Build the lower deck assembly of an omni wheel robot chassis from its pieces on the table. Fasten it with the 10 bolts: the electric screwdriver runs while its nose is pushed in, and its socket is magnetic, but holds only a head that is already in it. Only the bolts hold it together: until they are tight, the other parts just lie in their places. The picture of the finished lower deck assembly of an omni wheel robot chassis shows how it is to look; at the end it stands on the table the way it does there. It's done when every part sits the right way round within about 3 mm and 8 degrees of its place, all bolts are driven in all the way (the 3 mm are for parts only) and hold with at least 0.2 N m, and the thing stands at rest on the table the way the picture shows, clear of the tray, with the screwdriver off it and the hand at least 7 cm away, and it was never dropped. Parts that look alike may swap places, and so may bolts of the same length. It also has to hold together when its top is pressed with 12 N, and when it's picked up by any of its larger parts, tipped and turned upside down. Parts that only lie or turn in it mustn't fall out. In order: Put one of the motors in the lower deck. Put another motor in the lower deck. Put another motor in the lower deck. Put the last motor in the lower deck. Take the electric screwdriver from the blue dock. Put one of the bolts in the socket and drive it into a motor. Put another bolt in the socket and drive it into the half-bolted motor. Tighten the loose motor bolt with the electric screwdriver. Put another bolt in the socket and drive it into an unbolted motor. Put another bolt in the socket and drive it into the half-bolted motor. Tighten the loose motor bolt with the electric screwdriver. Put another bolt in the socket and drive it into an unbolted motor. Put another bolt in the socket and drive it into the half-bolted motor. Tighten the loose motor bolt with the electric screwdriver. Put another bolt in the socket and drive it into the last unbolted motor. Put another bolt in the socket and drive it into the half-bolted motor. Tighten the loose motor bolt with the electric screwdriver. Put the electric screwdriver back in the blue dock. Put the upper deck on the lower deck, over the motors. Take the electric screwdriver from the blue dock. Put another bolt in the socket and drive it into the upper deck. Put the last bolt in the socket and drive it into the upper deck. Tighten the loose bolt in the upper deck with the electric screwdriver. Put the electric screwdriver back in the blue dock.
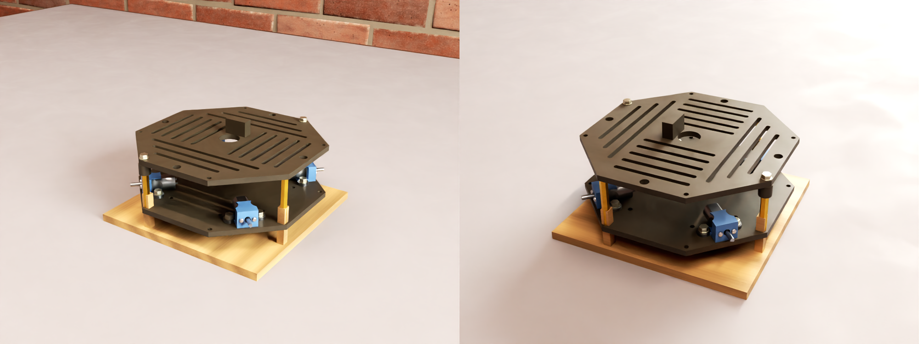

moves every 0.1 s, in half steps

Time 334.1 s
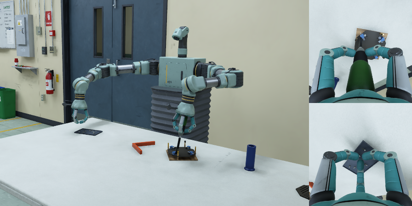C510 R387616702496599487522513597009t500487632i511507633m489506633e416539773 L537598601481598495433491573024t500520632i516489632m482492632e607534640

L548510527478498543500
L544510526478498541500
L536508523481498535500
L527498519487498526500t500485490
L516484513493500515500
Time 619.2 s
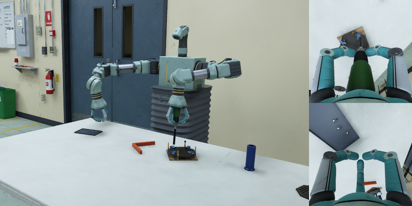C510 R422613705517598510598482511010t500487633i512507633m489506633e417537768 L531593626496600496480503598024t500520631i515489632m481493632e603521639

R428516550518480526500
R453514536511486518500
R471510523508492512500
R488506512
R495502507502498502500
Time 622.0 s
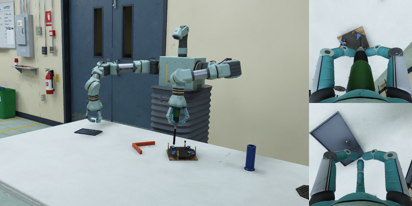C510 R413616711506598517598490518010t500487633i512507633m489506633e417535769 L531593626496600496480503598024t500520631i515489632m481493632e603521639

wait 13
Li480513482
hold
hold
L502498502
L504500501
L504502501
L502502500
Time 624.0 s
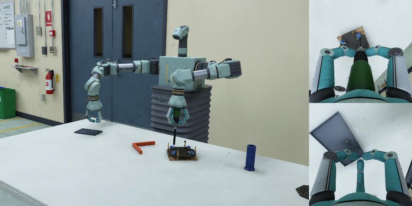C510 R413616711506598517598490518010t500487633i512507633m489506633e417535769 L531593626496600496480503598024t500520631i515489632m481493633e603521639

hold
L500500502
L502500502
L502502502
L502502502
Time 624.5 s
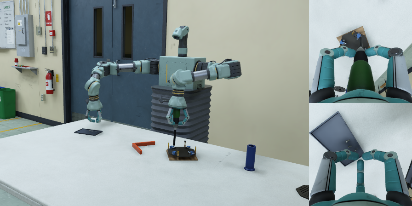C510 R413616711506598517598490518010t500487633i512507633m489506633e417535769 L531594626496600496480503598024t500520631i515489632m481493633e603522639

L502502502m521511484
L502502502
hold
hold
hold
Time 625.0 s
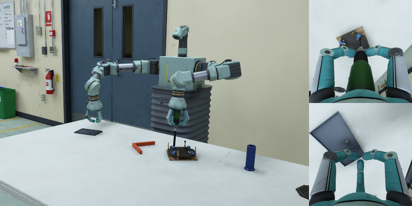C510 R413616711506598517598490518010t500487633i512507633m489506633e417535769 L531595626496600496480503598024t500520631i515489632m481493633e603523639

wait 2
L500496502
hold
L500498500
L502498500
L504498503
hold
L503496505
hold
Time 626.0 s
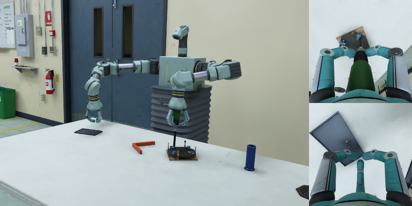C510 R413616711506598517598490518010t500487633i512507633m489506633e417535769 L531596626496600496480503598024t500520631i515489632m481493633e603523639

L501494504
L499494504i481514482
hold
L500496500
hold
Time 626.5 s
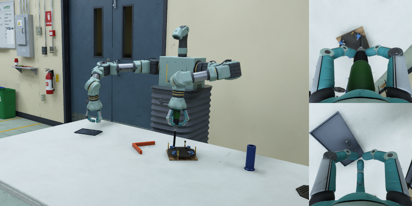C510 R413616711506598517598490518010t500487633i512507633m489506633e417535769 L531596626496600496480503598024t500520631i515489632m481493633e603523639

L502498498
hold
L504498503
hold
L503496505
L501496504i480513482
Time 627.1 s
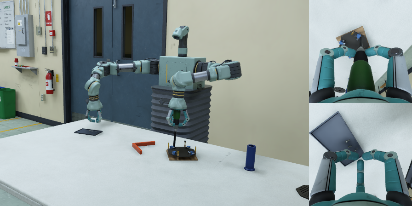C510 R413616711506598517598490518010t500487633i512507633m489506633e417535769 L531596626496600496480503598024t500520631i516489632m481493633e603523639

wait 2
L500496502
hold
L500498500
L502498500
hold
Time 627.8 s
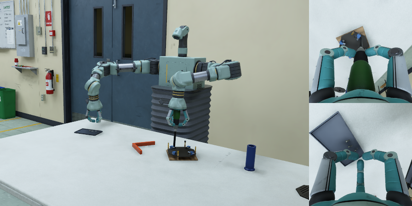C510 R413616711506598517598490518010t500487633i512507633m489506633e417535769 L531596625496600496480503598024t500520631i515489632m481493632e603523639

L504498503
L501498504
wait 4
L500500502
L502500500
hold
L502498502
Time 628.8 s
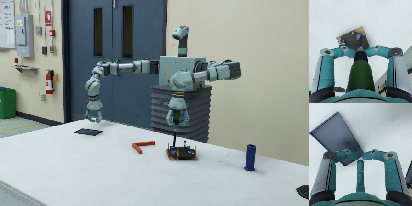C510 R413616711506598517598490518010t500487633i512507633m489506633e417535769 L531596626496600496480504598024t500520631i515489632m481493632e603523639

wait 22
Lm521510484
hold
hold
hold
hold
hold
hold
hold
hold
hold
hold
hold
Li480514482
L500500500i480514481
L502502500
L502504502
L502508502t501485490
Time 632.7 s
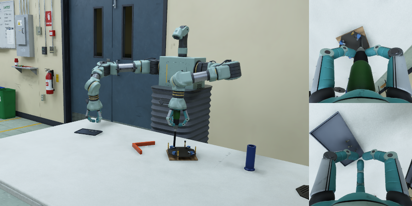C510 R413616711506598517598491518010t500487633i512507633m489506633e417535769 L531596626496600496480503598024t500520631i515489632m481493632e603523639

L502512502t501485490
Lt501485490
Lt501485490
Lt501485490m521511483
Lt501485490
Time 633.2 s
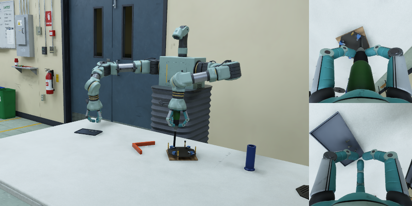C510 R413616711506598517598491518010t500487633i512507633m489506633e417535768 L531597626496600495480504598024t500520631i515489631m481493632e602524639

Lt501485490m522511483
L502506502t501485490i480515481
Lt501485490
Lt501485490
Lt501485490
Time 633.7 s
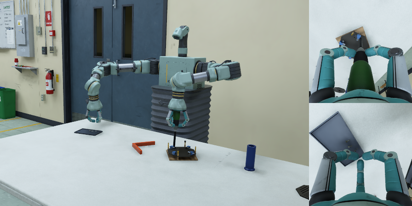C510 R413616711506598517598490518010t500487633i512507633m489506633e417535768 L531597626496600495480504598024t500520631i515489631m481493632e602524639

Lt501485490
Lt501485490
Lt501485490
L504504503t501485490
Lt501485490
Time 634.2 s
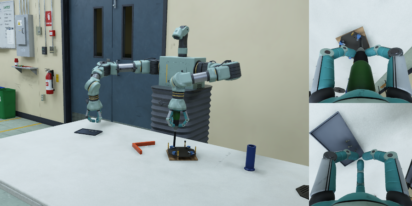C510 R413616711506598517598490518010t500487633i512507633m489506633e417535768 L531597626496600495480504598024t500520631i515489631m481493632e602524639

Lt501485490
Lt501485490
Lt501485490
Lt501485490
L501504504t501485490
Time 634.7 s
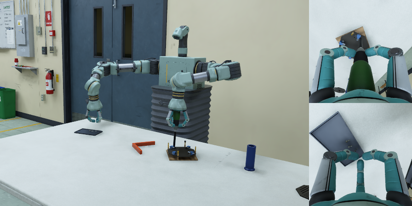C510 R413616711506598517598490518010t500487633i512507633m489506633e417535768 L531597626496600495480504598024t500520631i515489631m481493632e602524639

Lt501485490
L501500504t501485490
L502496502t501485490
L502494502t501485490
Lt501485490
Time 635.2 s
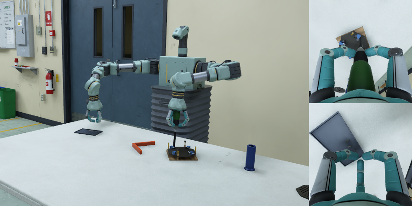C510 R413616711506598517598490518010t500487633i512507633m489506633e417535768 L531597626496600495480504598024t500520631i515489631m481493632e602523639

Lt501485490
Lt501485490
Lt501485490
Lt501485490
Lt501485490
Lt501485490
Lt501485490
Lt501485490
Lt501485490
Lt501485490
Lt501485490
Lt501485490
Lt501485490
Lt501485490
Lt501485490
Lt501485490
Lt501485490
Lt501485490
Lt501485490
Lt501485490
Lt501485490
Lt501485490
Lt501485490
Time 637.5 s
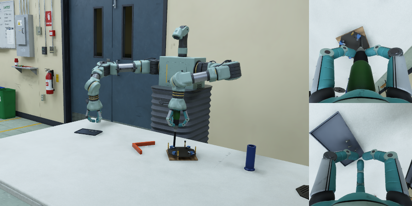C510 R413616711506598517598490518010t500487633i512507633m489506633e417535769 L531597626496600495480504598024t500520631i515489631m481493632e603523639

R502502502 L501498504500500500500t501485490
R502510502 L501496506498500500500t501485490
R502528500500498500500 L499496514490500498500t501485490
R502544500500496500500 L498498522482500497500t501485490
R502554498500494500500 L496500534472498495500t501485490
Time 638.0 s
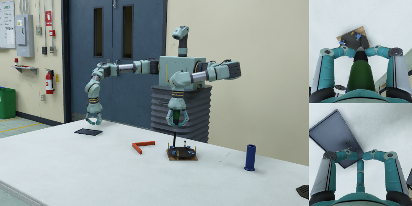C510 R413621711506598518598490519010t500487633i512507633m489506633e417538768 L531597627497599489480510598024t500520631i516489631m481493632e602523639

R504558501500494500500 L494502544465498494500t501485490m521510484
R502552500 L493506550459498492500t501485490
R502544502 L491508551454498494500t501485490i479514481
R500530500 L491508547458498494500t501485490m521511484
R502518500 L493506539464498496500t501485490
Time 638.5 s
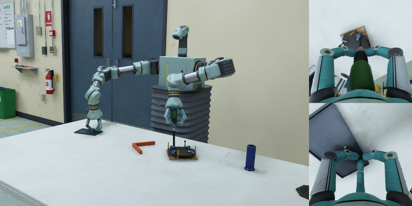C510 R413630711506598518597490521010t500487633i512507633m489506633e419544766 L530598635501593464480535591024t500520631i515489631m482493632e594520639

R502508500 L495498528476498498500t501485490
L499490518486500499500t501485490
L500486512t501485490
Rt500498501 L501488508t501485490
Lt501485490
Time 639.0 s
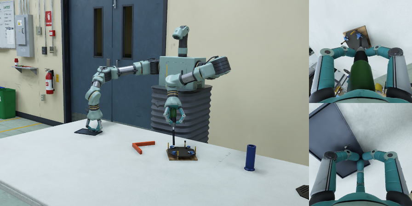C510 R413630710505598517597491521009t500488631i512507633m489506633e419544765 L529597638502589454480545587024t500520631i515489632m481493632e588518639

Rt500497502 Lt501485490
Lt501485490
Lt501485490
Rt500497503 Lt501485490
Lt501485490
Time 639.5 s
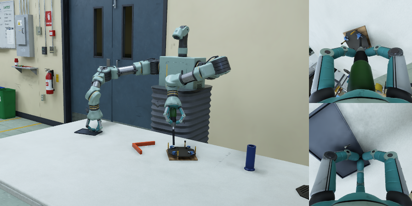C510 R413630710505598517597491521010t500488632i512507633m489506633e419544765 L529597638502589454480545587024t500520631i515489632m481493632e587518639

Lt501485490
Rt500497503 Lt501485490
Rt500498501 Lt501485490
R502498502t500499501 Lt501485490
R502494502 Lt501485490m521510484
R502484502 Lt501485490
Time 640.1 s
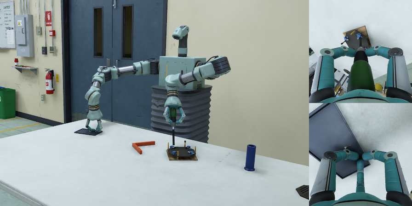C510 R413631711506598518597490521011t500486633i511507633m489506633e419544765 L529597638502589454480545587024t500520631i515489632m481493632e588518639

R502472502 Lt501485490
R501456504t500500499 Lt501485490
R501444504t500501499 Lt501485490
R501442504 Lt501485490
R502444502 Lt501485490
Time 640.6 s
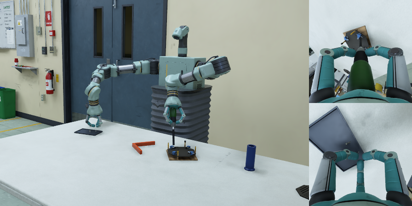C510 R413622711506598518597491521010t500486633i511507633m489506633e418540767 L529597638502589454480545587024t500520631i515489632m481493632e588518639

R504454503 Lt501485490
R504464503 L502496502t501485490
R504476503 Lt501485490
Lt501485490
Lt501485490
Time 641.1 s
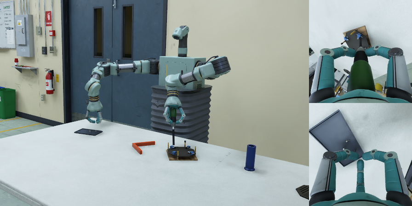C510 R413617711506598518597490521010t500487633i511507633m489506633e417536768 L529597638502589454480545587024t500520631i515489632m481493632e588518639

Lt501485490
Lt501485490
Lt501485490
Lt501485490
Lt501485490
Lt501485490
Lt501485490
Lt501485490
Lt501485490
Lt501485490
Lt501485490
Lt501485490
Lt501485490
Lt501485490
Lt501485490
Lt501485490
Lt501485490
Lt501485490
Lt501485490
Lt501485490
Lt501485490
Lt501485490
Lt501485490
Lt501485490
Lt501485490
Lt501485490
Lt501485490
Lt501485490
Lt501485490
Lt501485490
Lt501485490
Lt501485490
Lt501485490
Lt501485490
Lt501485490
hold
hold
Lm520510484
hold
hold
Lt501485489
Lt501485489
Lt501485489
Lt501485490
Lt501485490
Lt501485489
Lt501485489
Lt501485489
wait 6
Lt501485490
Lt501485490
hold
Lt501485490
Lt501485490m520510485
Lt501485490
Lt501485490
Lt501485490
Lt501485490
Lt501485490
Lt501485490
Lt501485490
Lt501485490
Lt501485490
Lt501485490
Lt501485490
Lt501485490
Lt501485490
Lt501485490
Lt501485490
Lt501485490
Lt501485490
R496498499496500501500 Lt501485490
R489498496491500503500 Lt501485490
R477500490485502505500 Lt501485490
R468502486481502507500 Lt501485490
